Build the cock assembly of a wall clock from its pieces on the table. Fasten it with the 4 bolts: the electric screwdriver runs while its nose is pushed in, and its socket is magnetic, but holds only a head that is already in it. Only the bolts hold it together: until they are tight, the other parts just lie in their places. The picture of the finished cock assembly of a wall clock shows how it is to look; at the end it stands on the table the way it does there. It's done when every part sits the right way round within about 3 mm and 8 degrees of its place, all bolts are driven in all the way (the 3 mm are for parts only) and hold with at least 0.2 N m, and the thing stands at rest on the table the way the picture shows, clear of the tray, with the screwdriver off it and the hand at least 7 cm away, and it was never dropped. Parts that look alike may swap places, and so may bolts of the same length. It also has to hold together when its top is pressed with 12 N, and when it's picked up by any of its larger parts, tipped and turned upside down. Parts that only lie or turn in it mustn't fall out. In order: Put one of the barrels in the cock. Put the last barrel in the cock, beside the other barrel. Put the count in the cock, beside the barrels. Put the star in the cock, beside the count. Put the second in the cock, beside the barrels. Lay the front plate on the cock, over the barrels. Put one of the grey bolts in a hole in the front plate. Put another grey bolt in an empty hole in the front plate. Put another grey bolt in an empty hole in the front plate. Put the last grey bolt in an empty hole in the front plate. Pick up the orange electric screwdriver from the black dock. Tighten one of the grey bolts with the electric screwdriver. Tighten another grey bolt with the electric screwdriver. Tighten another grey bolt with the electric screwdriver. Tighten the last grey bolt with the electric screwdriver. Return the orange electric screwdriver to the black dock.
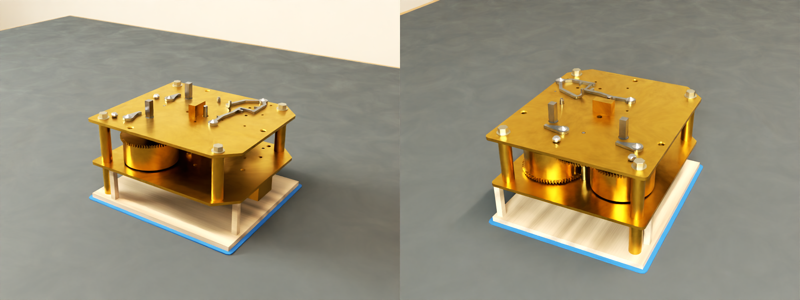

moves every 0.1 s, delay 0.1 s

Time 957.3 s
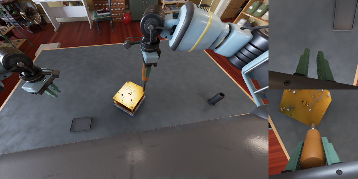C555 R516582335501600500487500599036e589537313 L401603316500600500489500401017e367542248

R500503500
R500504500
hold
hold
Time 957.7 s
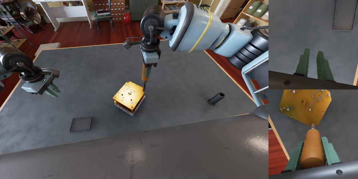C555 R517583335501600500487500599036e589537313 L401603316500600500489500401017e367542248

R500504500
hold
hold
hold
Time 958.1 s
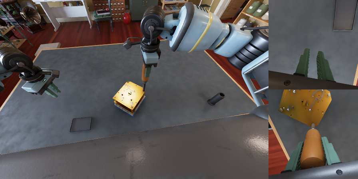C555 R517583335500600500487500599036e590537313 L401603316500600500489500401017e367542248

R499504500
R499505500
hold
R500504500
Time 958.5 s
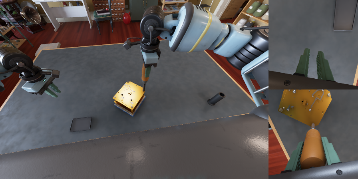C555 R516583335501600500487500599036e589537313 L401603316500600500489500401017e367542248

hold
hold
hold
hold
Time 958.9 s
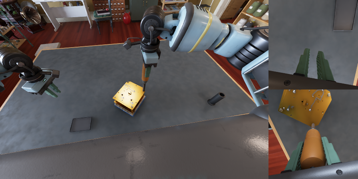C555 R517583335501600500487500599036e589537313 L401603316500600500489500401017e367542248

Re495536499
hold
hold
hold
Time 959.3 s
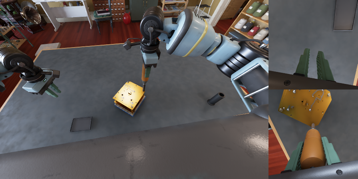C555 R515587329501600500488500599036e587549306 L400607311500600500488500401017e365545242

hold
hold
hold
hold
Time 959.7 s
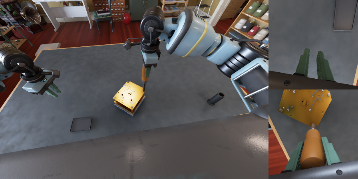C555 R515587329500600500488500599036e587549306 L400607311500600500488500401017e365545242

hold
hold
hold
hold
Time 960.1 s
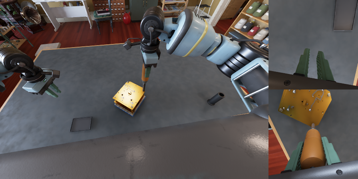C555 R515587329500600500488500599036e587549306 L400607311500600500488500401017e365545242

hold
hold
hold
hold
hold
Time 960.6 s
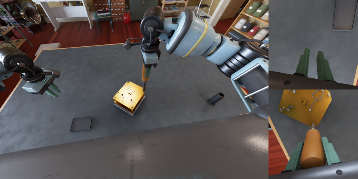C555 R515587329500600500488500599036e587549306 L400607311500600500488500401017e365545242

hold
hold
hold
hold
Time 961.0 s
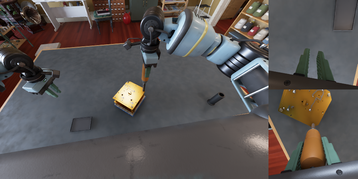C555 R515587329500600500488500599036e587549306 L400607311500600500488500401017e365545242

hold
hold
hold
hold
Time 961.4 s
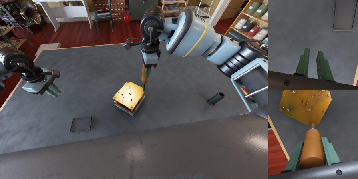C555 R515587329500600500488500599036e587549306 L400607311500600500488500401017e365545242

hold
hold
hold
hold
hold
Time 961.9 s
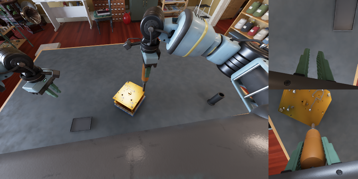C555 R515587329500600500488500599036e587549306 L400607311500600500488500401017e365545242

hold
hold
hold
hold
hold
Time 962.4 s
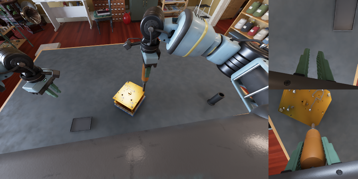C555 R515587329500600500488500599036e587549306 L400607311500600500488500401017e365545242

hold
hold
hold
hold
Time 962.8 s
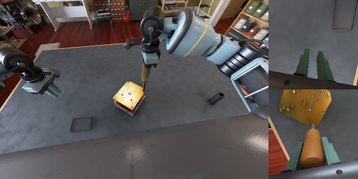C555 R515587329500600500488500599036e587549306 L400607311500600500488500401017e365545242

hold
hold
R499502500
R499500500e502495500
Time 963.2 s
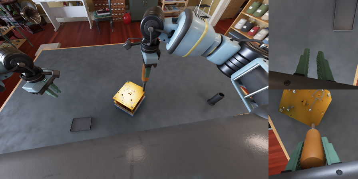C555 R515587329500600500488500599036e587549306 L400607311500600500488500401017e365545242

R499497500e502490500
R500494500e503488500
R500490500e502484500
R499484500e502480500
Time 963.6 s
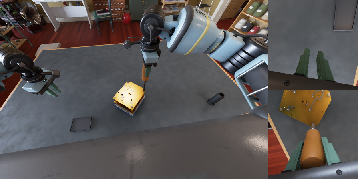C555 R516582335501600500487500599036e588543313 L401604317500600500489500401017e367542248

R497479499
R494479497e495480501
R483482496e486477502
R470488493
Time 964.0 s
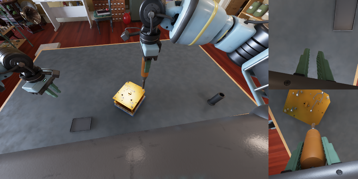C555 R514574335500600500487500599036e588534313 L401604316500600500489500401017e367542248

R459493490
R454496487
R452496486
R452497486
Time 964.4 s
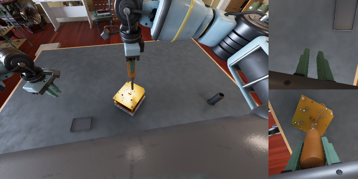C555 R496575324501600499488501599036e572534308 L400608311500600500488500401017e365545242

R453498486
R457498487
R468498490
R480499494
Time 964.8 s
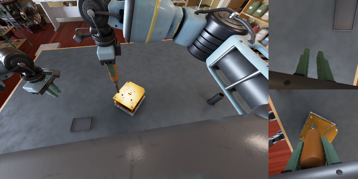C555 R476575318501600499487501599036e553532308 L400608311500600500488500401017e365545242

R491499498
R497499499
hold
hold
hold
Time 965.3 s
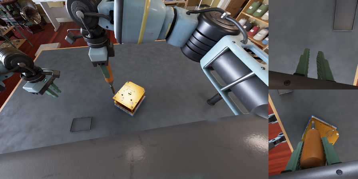C555 R472575317500600500488500599036e548532307 L400608311500600500488500401017e365545242

hold
hold
hold
hold
hold
hold
R500499500
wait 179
R500504500
R500510499
R500514499
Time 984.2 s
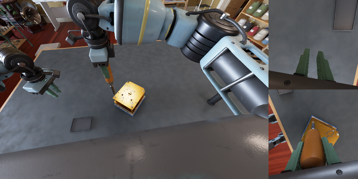C555 R472576317500600500488500599036e548532307 L400608311500600500488500401017e365545242

R500513499
R501512499
R501510500
R500508500
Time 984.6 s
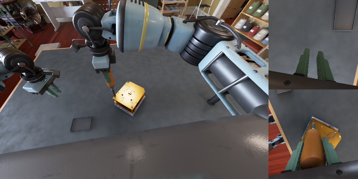C555 R473582316500600500488500599036e548536307 L400608311500600500488500401017e365545242

R500507500
R500508500
R500509500
R500506500
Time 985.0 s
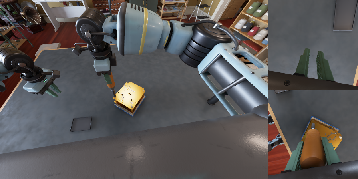C555 R472585317500600500488500599036e549537307 L400608311500600500488500401017e365545242

hold
hold
hold
hold
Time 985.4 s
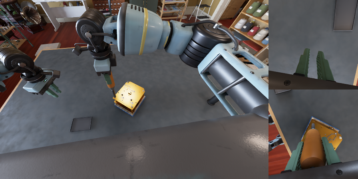C555 R472585317500600500488500599036e549538307 L400608311500600500488500401017e365545242

R500502500
R500503501
R499504501
R498504502
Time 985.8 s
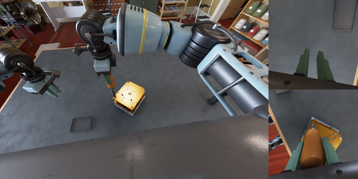C555 R472586317500600500488500599036e549538307 L400608311500600500488500401017e365545242

R498503502
R498504503
R498504503
hold
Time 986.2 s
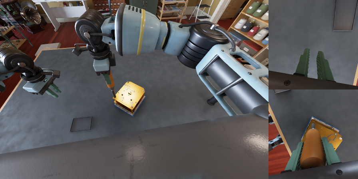C555 R472586317501600498487502599036e547538307 L400608311500600500488500401017e365545242

R498503502
R499504501
R500504500
R501504500
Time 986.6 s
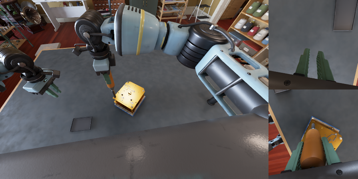C555 R472586317501600498487502599036e547538307 L400608311500600500488500401017e365545242

R501504499
hold
hold
R501504500
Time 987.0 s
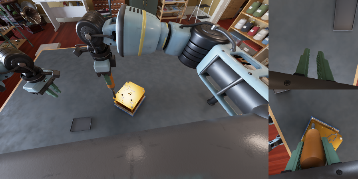C555 R472586317500600500488501599036e548538307 L400608311500600500488500401017e365545242

hold
hold
R500504500
hold
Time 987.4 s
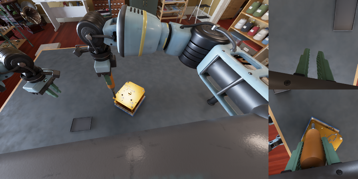C555 R472587317500600500488500599036e548538307 L400608311500600500488500401017e365545242

R500504500
hold
R500504500
hold
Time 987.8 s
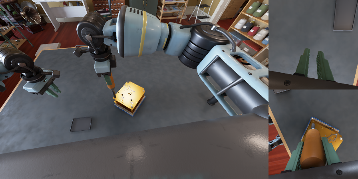C555 R472587317500600500488500599036e548539307 L400608311500600500488500401017e365545242

R500504500
hold
hold
R500504500
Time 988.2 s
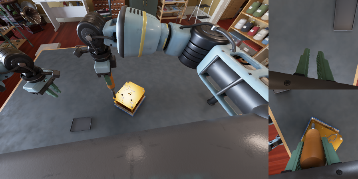C555 R472587317500600500487500599036e548539307 L400608311500600500488500401017e365545242

R500505500
hold
hold
hold
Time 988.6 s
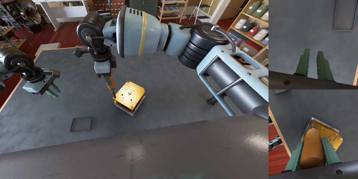C555 R472587317500600500488500599036e548539307 L400608311500600500488500401017e365545242

hold
Re500508501
hold
hold
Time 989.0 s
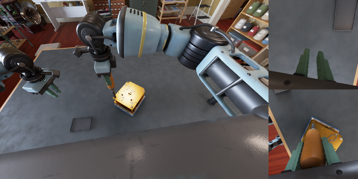C555 R472587317500600500488500599036e548539307 L400608311500600500488500401017e365545242

hold
hold
hold
hold
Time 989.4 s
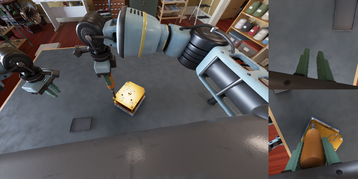C555 R473583323500600500487500599036e549536314 L401604316500600500489500401017e367542248

hold
hold
hold
hold
